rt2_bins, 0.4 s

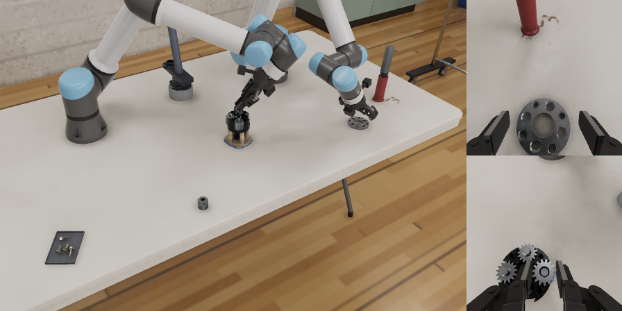R 374 52 138, -30 -55 -78, -87 50 -2, 31. L 546 480 51, -16 62 -77, 97 26 1, 85. Camera 1531 -727 985, -66 43 -61, 54 84 1

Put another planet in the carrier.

0 128 128 120 128 128 128 196 128 128 128 128 128 128 0
